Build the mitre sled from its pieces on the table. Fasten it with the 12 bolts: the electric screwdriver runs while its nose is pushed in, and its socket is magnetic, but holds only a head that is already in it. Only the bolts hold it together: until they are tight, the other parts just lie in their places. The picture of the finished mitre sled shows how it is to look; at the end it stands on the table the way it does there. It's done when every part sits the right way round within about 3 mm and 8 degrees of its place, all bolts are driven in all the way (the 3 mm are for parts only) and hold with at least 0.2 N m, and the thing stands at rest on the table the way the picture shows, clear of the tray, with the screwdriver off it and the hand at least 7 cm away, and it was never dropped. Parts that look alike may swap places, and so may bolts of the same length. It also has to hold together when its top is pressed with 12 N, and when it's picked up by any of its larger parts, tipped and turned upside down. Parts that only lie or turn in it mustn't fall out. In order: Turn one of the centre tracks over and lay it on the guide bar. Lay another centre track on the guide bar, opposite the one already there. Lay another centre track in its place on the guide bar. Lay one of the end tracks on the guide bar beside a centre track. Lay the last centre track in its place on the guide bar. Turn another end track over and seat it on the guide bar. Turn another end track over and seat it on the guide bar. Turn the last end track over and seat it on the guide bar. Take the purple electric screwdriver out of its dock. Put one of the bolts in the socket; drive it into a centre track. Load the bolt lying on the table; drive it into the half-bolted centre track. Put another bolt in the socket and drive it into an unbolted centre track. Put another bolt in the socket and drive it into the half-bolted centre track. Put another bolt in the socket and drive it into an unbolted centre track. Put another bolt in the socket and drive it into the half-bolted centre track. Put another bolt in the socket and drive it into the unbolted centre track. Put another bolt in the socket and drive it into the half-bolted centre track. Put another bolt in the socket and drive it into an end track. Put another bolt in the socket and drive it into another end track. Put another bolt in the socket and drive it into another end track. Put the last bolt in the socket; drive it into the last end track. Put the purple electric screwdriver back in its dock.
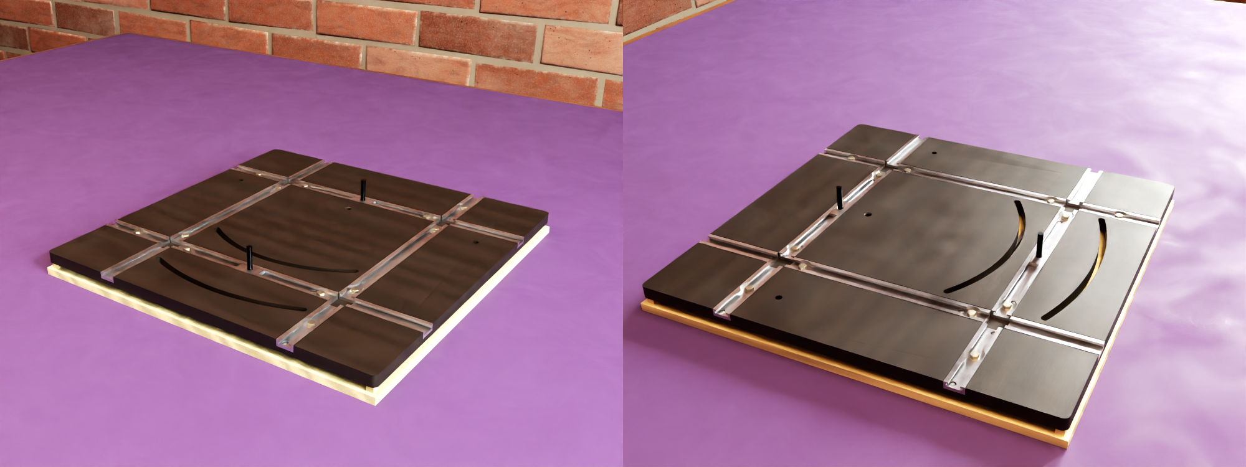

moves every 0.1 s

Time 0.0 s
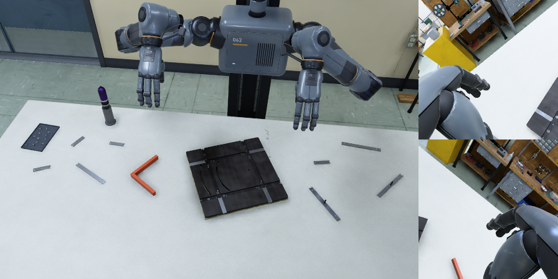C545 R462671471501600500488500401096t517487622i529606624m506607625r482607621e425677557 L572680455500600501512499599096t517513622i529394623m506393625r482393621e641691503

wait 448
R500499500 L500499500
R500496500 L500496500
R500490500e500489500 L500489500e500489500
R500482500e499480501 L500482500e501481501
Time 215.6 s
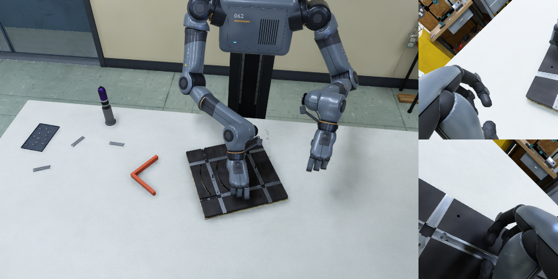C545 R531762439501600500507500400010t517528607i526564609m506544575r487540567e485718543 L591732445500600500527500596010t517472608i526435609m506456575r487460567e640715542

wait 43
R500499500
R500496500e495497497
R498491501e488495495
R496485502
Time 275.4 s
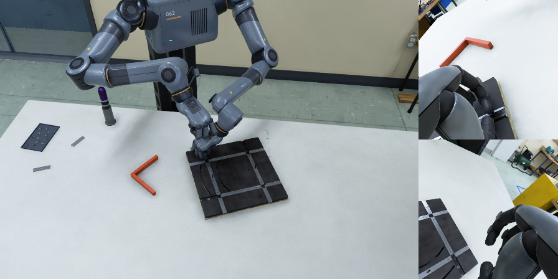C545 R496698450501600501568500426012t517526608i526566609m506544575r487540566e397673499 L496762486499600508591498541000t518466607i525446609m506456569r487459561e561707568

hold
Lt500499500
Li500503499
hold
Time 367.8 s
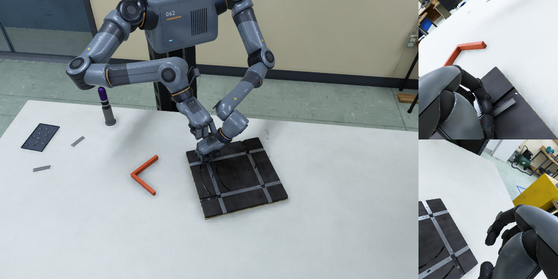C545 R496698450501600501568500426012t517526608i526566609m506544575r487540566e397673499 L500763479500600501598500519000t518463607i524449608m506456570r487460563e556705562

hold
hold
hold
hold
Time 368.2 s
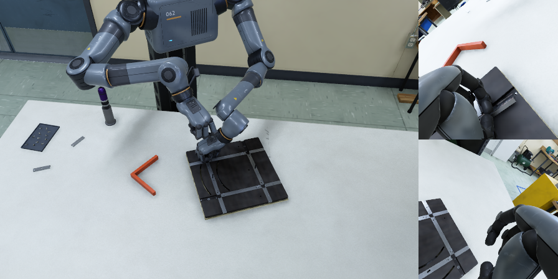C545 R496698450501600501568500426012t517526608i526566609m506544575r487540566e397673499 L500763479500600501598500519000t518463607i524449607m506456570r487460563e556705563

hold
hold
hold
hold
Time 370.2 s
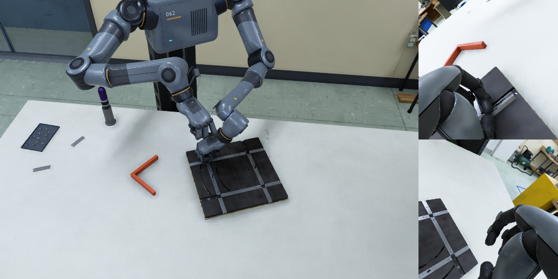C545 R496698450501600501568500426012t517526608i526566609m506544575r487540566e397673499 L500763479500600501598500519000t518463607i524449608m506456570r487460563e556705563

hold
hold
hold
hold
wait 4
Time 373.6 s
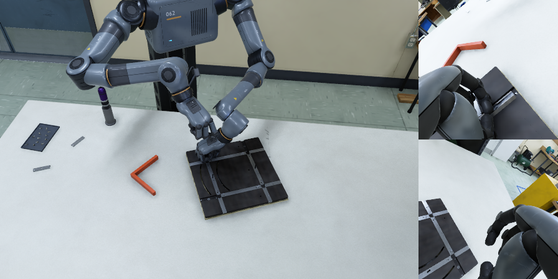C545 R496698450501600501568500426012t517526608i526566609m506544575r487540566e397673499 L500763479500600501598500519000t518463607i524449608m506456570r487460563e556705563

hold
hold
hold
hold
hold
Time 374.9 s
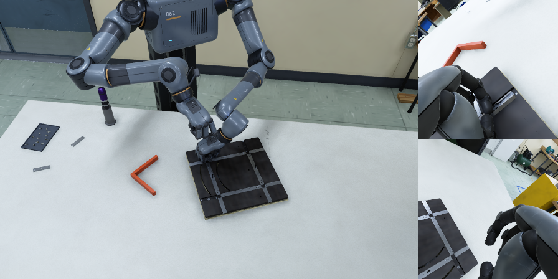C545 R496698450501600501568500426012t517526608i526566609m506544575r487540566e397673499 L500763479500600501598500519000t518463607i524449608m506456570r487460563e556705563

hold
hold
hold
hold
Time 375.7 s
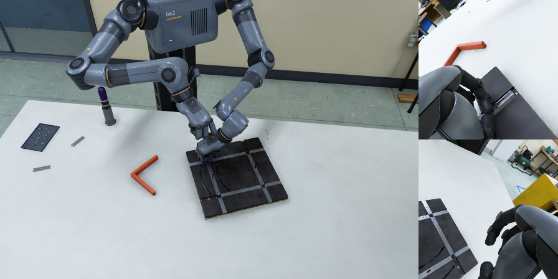C545 R496698450501600501568500426012t517526608i526566609m506544575r487540566e397673499 L500763479500600501598500519000t518463607i524449608m506456570r487460563e556705563

hold
hold
hold
hold
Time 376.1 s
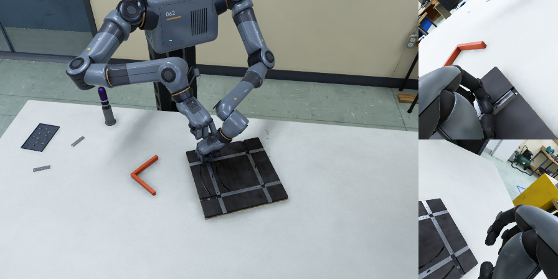C545 R496698450501600501568500426012t517526608i526566609m506544575r487540566e397673499 L500763479500600501598500519000t518463607i524449608m506456570r487460563e556705563

hold
hold
hold
hold
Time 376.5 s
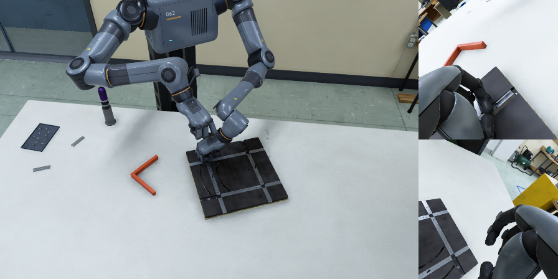C545 R496698450501600501568500426012t517526608i526566609m506544575r487540566e397673499 L500763479500600501598500519000t518463607i524449608m506456570r487460563e556705563

hold
hold
hold
hold
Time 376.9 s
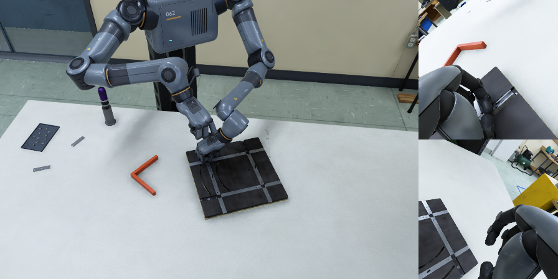C545 R496698450501600501568500426012t517526608i526566609m506544575r487540566e397673499 L500763479500600501598500519000t518463607i524449608m506456570r487460563e556705563

hold
hold
hold
hold
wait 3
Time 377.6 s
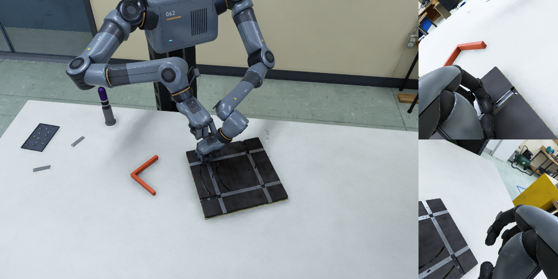C545 R496698450501600501568500426012t517526608i526566609m506544575r487540566e397673499 L500763479500600501598500519000t518463607i524449608m506456570r487460563e556705563

hold
hold
hold
hold
hold
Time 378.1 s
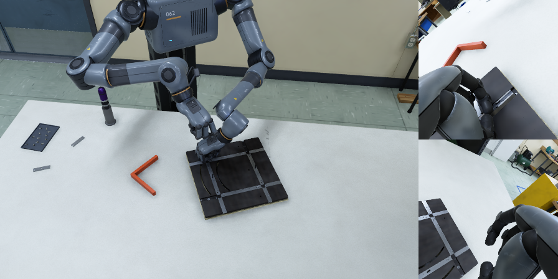C545 R496698450501600501568500426012t517526608i526566609m506544575r487540566e397673499 L500763479500600501598500519000t518463607i524449608m506456570r487460563e556705563

hold
hold
hold
hold
hold
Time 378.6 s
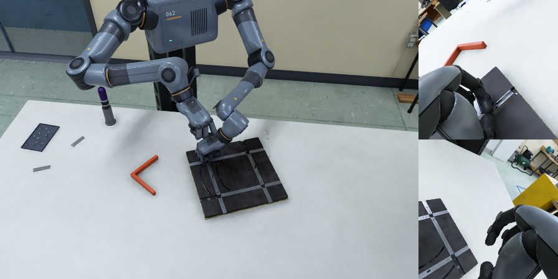C545 R496698450501600501568500426012t517526608i526566609m506544575r487540566e397673499 L500763479500600501598500519000t518463607i524449608m506456570r487460563e556705563

hold
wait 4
L500501501
hold
L499500502
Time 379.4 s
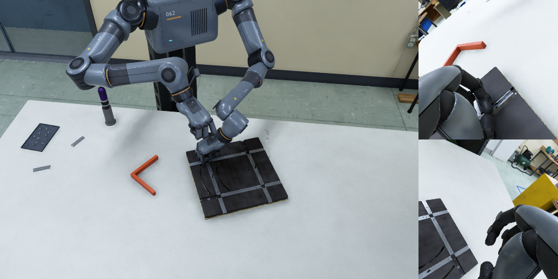C545 R496698450501600501568500426012t517526608i526566609m506544575r487540566e397673499 L500763479500600501598499519000t518463607i524449608m506456570r487460563e557705563

hold
L499501502
hold
L500500502
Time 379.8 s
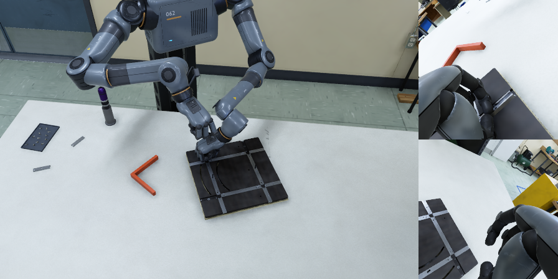C545 R496698450501600501568500426012t517526608i526566609m506544575r487540566e397673499 L500763480500600501598500519000t518463607i524449608m506456570r487460563e557706563

hold
L500501501
L499501501
hold
L499500501
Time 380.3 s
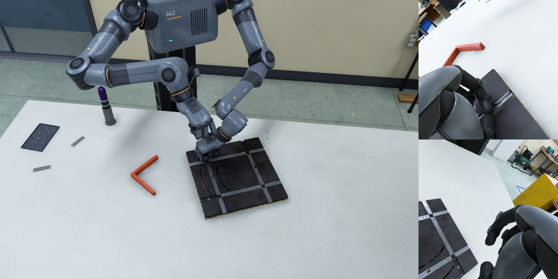C545 R496698450501600501568500426012t517526608i526566609m506544575r487540566e397673499 L499763481500600501598499519000t518463607i524449607m506456570r487460563e557706564

L498500500
hold
L499501500
L499501500
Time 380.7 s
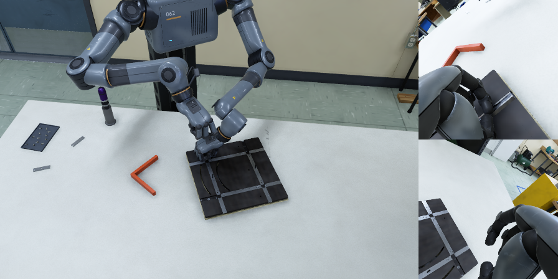C545 R496698450501600501568500426012t517526608i526566609m506544575r487540566e397673499 L499763481500600501598499519000t518463607i524449608m506456570r487460563e557706563

hold
hold
hold
hold
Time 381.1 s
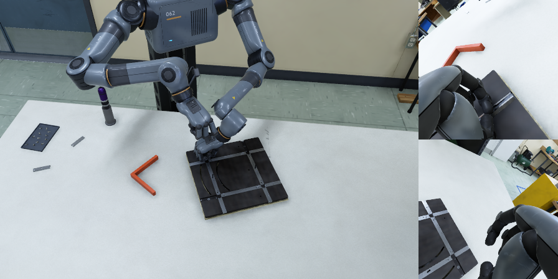C545 R496698450501600501568500426012t517526608i526566609m506544575r487540566e397673499 L499763481500600501598499519000t518463607i524449608m506456570r487460563e557706563

hold
hold
hold
hold
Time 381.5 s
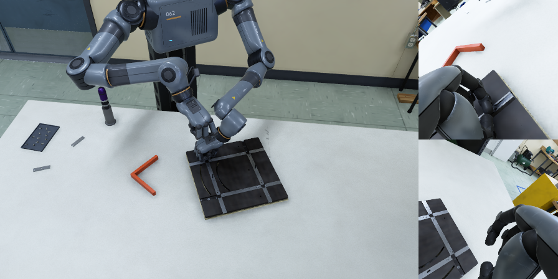C545 R496698450501600501568500426012t517526608i526566609m506544575r487540566e397673499 L499763481500600501598500519000t518463606i524449608m506456570r487460563e557706563

hold
hold
hold
hold
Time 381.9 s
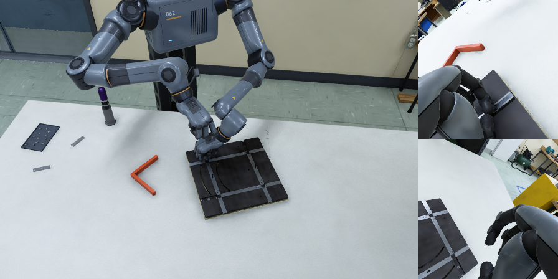C545 R496698450501600501568500426012t517526608i526566609m506544575r487540566e397673499 L499763481500600501598500519000t518463607i524449608m506456570r487460563e557706563

Le492508504
L500500500
hold
hold
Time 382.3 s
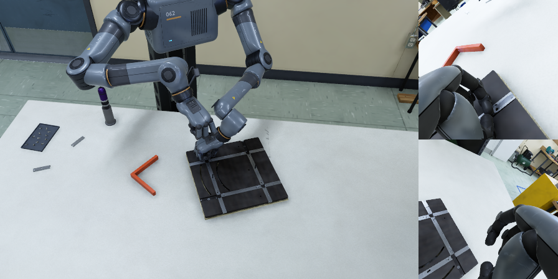C545 R496698450501600501568500426012t517526608i526566609m506544575r487540566e397673499 L499763481500600501598500519000t518463607i524449608m506456570r487460563e555708564

hold
hold
hold
hold
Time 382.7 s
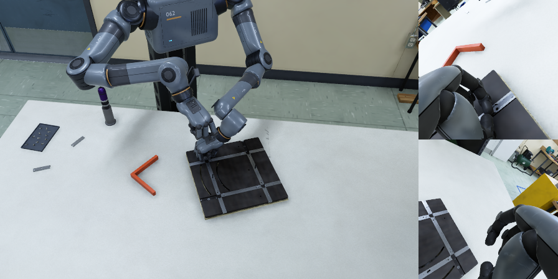C545 R496698450501600501568500426012t517526608i526566609m506544575r487540566e397673499 L499763481500600501598500519000t518463606i524449608m506456570r487460563e555708564

hold
hold
hold
hold
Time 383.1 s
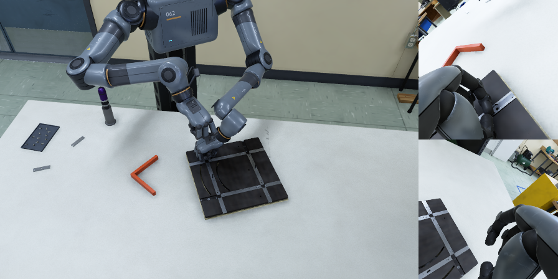C545 R496698450501600501568500426012t517526608i526566609m506544575r487540566e397673499 L499763481500600501598500519000t518463607i524449608m506456570r487460563e555708564

hold
hold
hold
hold
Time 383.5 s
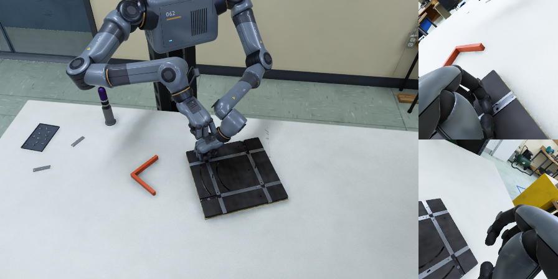C545 R496698450501600501568500426012t517526608i526566609m506544575r487540566e397673499 L499763481500600501598500519000t518463606i524449608m506456570r487460563e555708564

hold
hold
hold
hold
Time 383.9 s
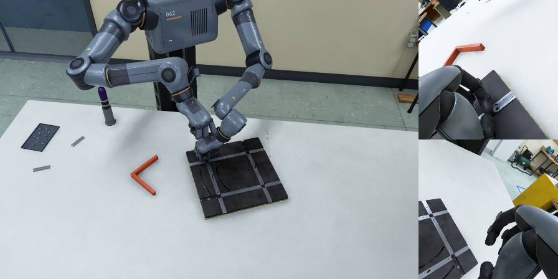C545 R496698450501600501568500426012t517526608i526566609m506544575r487540566e397673499 L499763481500600501598500519000t518463606i524449608m506456570r487460563e555708564

hold
hold
hold
hold
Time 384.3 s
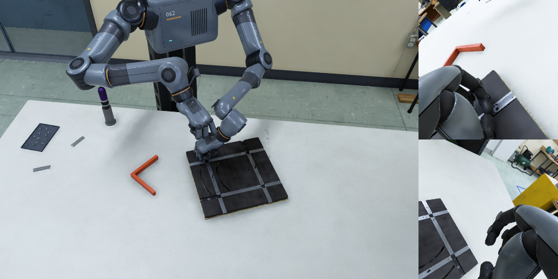C545 R496698450501600501568500426012t517526608i526566609m506544575r487540566e397673499 L499763481500600501598500519000t518463607i524449608m506456570r487460563e555708564

hold
hold
hold
hold
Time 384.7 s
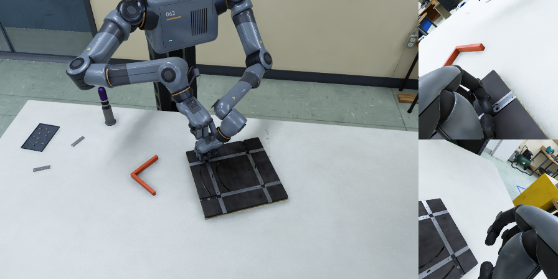C545 R496698450501600501568500426012t517526608i526566609m506544575r487540566e397673499 L499763481500600501598500519000t518463607i524449608m506456570r487460563e555708564

Li500499501m500500501
Lt500501501i500497501m500500503r500500502
Li501495501m500500504r500500503
Li501495501r500500503
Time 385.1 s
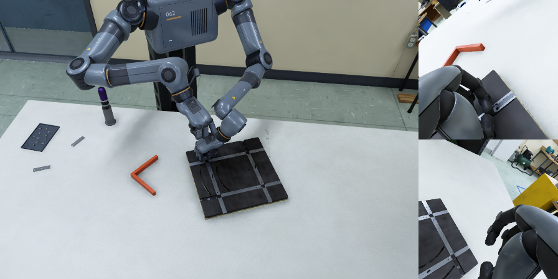C545 R496698450501600501568500426012t517526608i526566609m506544575r487540566e397673499 L499763481500600501598500519000t518463607i524448608m506456573r487460565e555708564

Lt500501501i501495501m500500502r500500502
Lt500502501
L499500500t500503501i501494502
Li500497500
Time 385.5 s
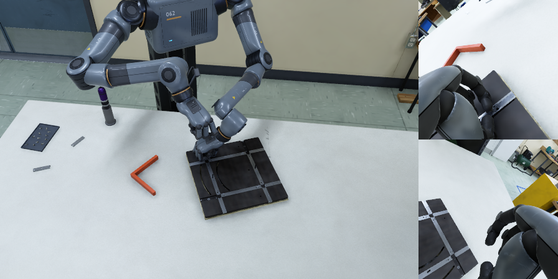C545 R496698450501600501568500426012t517526608i526566609m506544575r487540566e397673499 L499763481500600501598500519000t518464608i525443609m506456575r487460566e555708564

L500501500
Lt500502500i500499500
Lt500503500i500498500
Li500499500
Lt499504500i500497500
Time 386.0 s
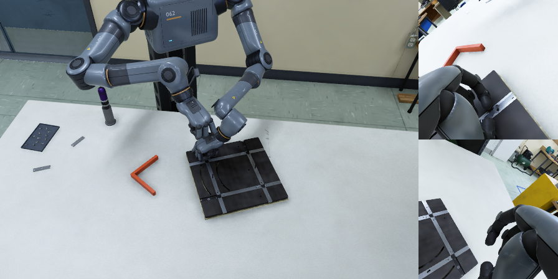C545 R496698450501600501568500426012t517526608i526566609m506544575r487540566e397673499 L499763481500600501598500519003t518468607i525440608m506456575r487460566e555708564

L500500500
Lt500502500
Lt500502500i500498500
Lt500502500i500497500
hold
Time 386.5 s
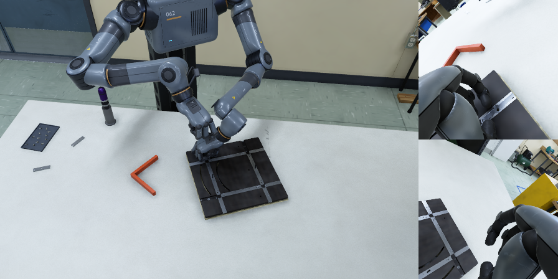C545 R496698450501600501568500426012t517526608i526566609m506544575r487540566e397673499 L499763481500600501598500519008t517471607i525437608m506456575r487460566e555708564

hold
hold
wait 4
Le496503502
hold
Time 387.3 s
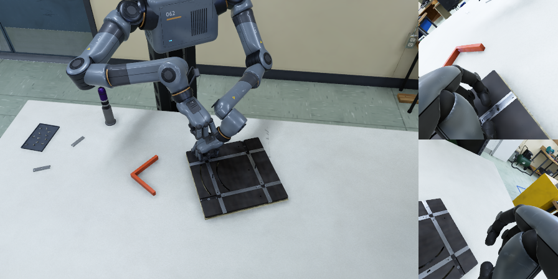C545 R496698450501600501568500426012t517526608i526566609m506544575r487540566e397673499 L499763481500600500598500519010t517472607i526435608m506456575r487460566e554708565

hold
hold
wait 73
R499499500
R495498501 L500499500
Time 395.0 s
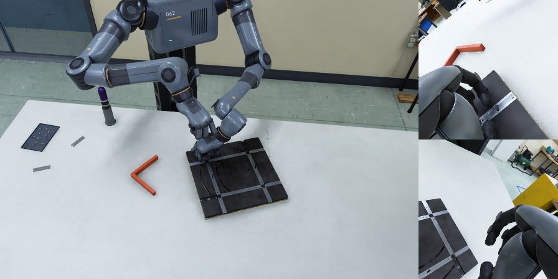C545 R496698450501600501568500426012t517526608i526566609m506544575r487540566e397673499 L499763481500600501598500519010t517472607i526435608m506456575r487460566e554709565

R488496502 L500497500
R479493503500501500500 L501493501500499500500
R470489504 L503490501500498500500
R461485505500501500500 L509487502500495500500
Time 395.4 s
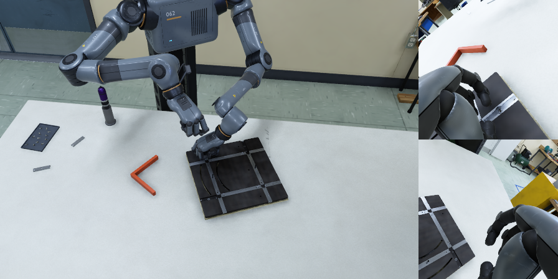C545 R487695451501600501567500426012t517526608i526566609m506544575r487540566e389671502 L499760481500600501598500520010t517472607i526435608m506456575r487460566e555708565

R455483505500502500500 L517485503500490500500
R453483505 L526484505500485500500
R452482505501502500500 L534485506500481500500
R452481505 L540486507500477500500
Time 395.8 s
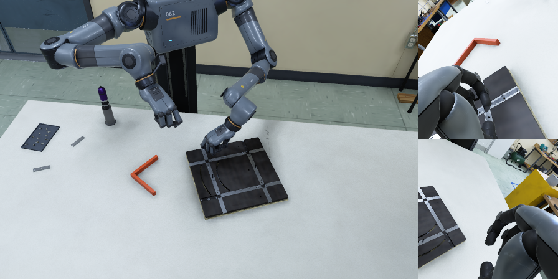C545 R467688453502600501565499424012t517526608i526566609m506544575r487540566e373661514 L510753483500600501591499541010t517472607i526435609m506456575r487460566e562710573

R452481504501502501500 L543487508500475500500
R458484505e478470535 L541488508500476500500
R463487505e485503525 L536489508500479500500
R461487504500501501500 L536489508500479500500e508503525
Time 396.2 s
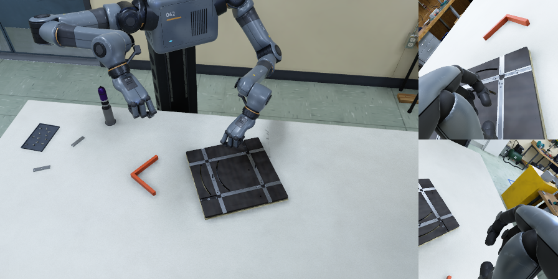C545 R449681456501600501564500423012t517526608i526566609m506544575r487540566e363652529 L528748486500600500571500571010t517472607i526435609m506456575r487460566e569713586

R455484503500502500500 L539487508500476500500
R451482504501502500500 L542486510500474499500
R449485507501503501500 L544488513501473499500
R452489508501503501500 L545486511500473500500
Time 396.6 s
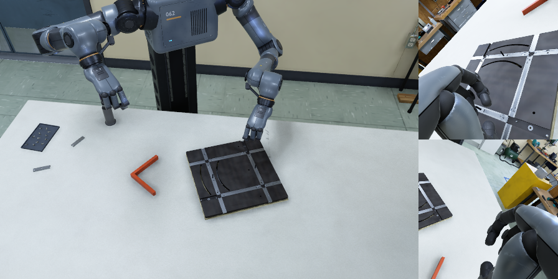C545 R429673458502600500562499421012t517526608i526566609m506544575r487540566e359666537 L547742490500600500539500592010t517472607i526435609m506456575r487460566e571714598

R454499506501503501500 L545486509500473500500
R456510503501505501500 L544486508501474499500
R458521503501506501500 L542486509501474499500
R460530504501506501500 L539487509500476500500
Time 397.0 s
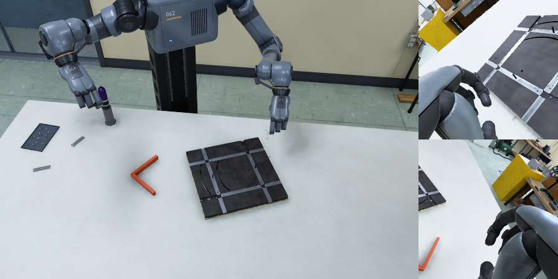C545 R410677460501600500557500417012t517526608i526566609m506544575r487540566e358677545 L566735494500600501499499600010t517472607i526435609m506456575r487460566e572714604

R462535505500507500500 L534489507500480500500
R464536505500508500500 L525492505500486499500
R463537505500507501500 L517496504501491499500
R463537505500507501500 L509498502501494500500
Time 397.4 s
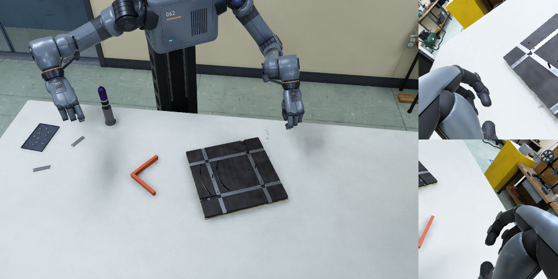C545 R391695463501600500546499411012t517526608i526566609m506544575r487540566e359690562 L579732497499600501474499597010t517472607i526435609m506456575r487460566e572714605

R463537504500507501500
R463537504501507501500
R463536506501507500500 L500500500
R463536506500508500500e505508522
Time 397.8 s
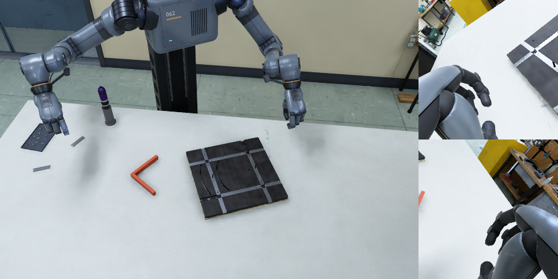C545 R376709465502600501538500407012t517526608i526566609m506544575r487540566e361694569 L579732497499600501473499596010t517472607i526435609m506456575r487460566e572714605

R464536506499508501500
R464537506500507501500
R464537505500507500500
R464538504500507500500
